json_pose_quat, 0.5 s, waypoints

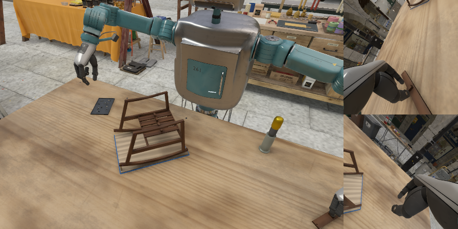R 540 -350 287, 0 0 -100, 100 0 0, 12, tips 15 28 124, 15 66 125, 7 43 74. L 498 599 42, 11 13 -99, -77 63 0, 11, tips 15 -28 125, 15 -65 126, 6 -43 74. Base. Camera 989 238 678, -68 -34 -65, -46 89 1
{"right": {"position": [0.540, -0.350, 0.287], "rotation": [0.001, -0.707, -0.708, 0.001], "gripper": 0.012, "thumb": [0.015, 0.028, 0.124], "index": [0.015, 0.066, 0.125], "middle": [0.007, 0.043, 0.074]}, "left": {"position": [0.498, 0.599, 0.042], "rotation": [0.077, -0.426, 0.901, 0.037], "gripper": 0.011, "thumb": [0.015, -0.028, 0.125], "index": [0.015, -0.065, 0.126], "middle": [0.006, -0.043, 0.074]}, "base": [0.000, 0.000, 0.000]}

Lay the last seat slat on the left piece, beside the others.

{"right": {"rotation": [0.001, -0.707, -0.707, 0.000], "middle": [0.007, 0.044, 0.073]}, "left": {"position": [0.497, 0.598, 0.037], "middle": [0.006, -0.044, 0.074]}}
